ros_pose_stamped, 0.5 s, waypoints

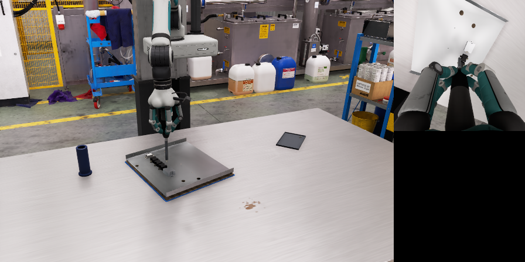R 630 -208 166, 4 1 -100, -34 -94 -3, 21, tips 0 -20 146, 19 -7 146, 10 15 146, -11 14 145, -18 -5 146. Base. Camera 1704 -528 650, -85 35 -40, 38 93 0
pose: {position: {x: 0.6295, y: -0.2075, z: 0.1658}, orientation: {x: -0.985, y: 0.170, z: -0.019, w: 0.010}}
gripper: {position: 0.0214}
thumb: {thumb_x: 0.0000, thumb_y: -0.0198, thumb_z: 0.1456}
index: {index_x: 0.0191, index_y: -0.0067, index_z: 0.1462}
middle: {middle_x: 0.0102, middle_y: 0.0154, middle_z: 0.1455}
ring: {ring_x: -0.0106, ring_y: 0.0142, ring_z: 0.1455}
little: {little_x: -0.0175, little_y: -0.0054, little_z: 0.1459}
base: {forward: 0.0000, left: 0.0000, turn_left: 0.000}

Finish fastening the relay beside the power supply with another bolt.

pose: {position: {x: 0.6328, y: -0.2149, z: 0.1629}, orientation: {x: -0.984, y: 0.177, z: -0.015, w: 0.012}}
gripper: {position: 0.0210}
thumb: {thumb_x: 0.0020, thumb_y: 0.0112, thumb_z: 0.1236}
index: {index_x: -0.0249, index_y: 0.0103, index_z: 0.1012}
middle: {middle_x: -0.0108, middle_y: -0.0225, middle_z: 0.1085}
ring: {ring_x: 0.0125, ring_y: -0.0158, ring_z: 0.1145}
little: {little_x: 0.0205, little_y: 0.0056, little_z: 0.1129}
base: {forward: 0.0000, left: -0.0002, turn_left: 0.000}
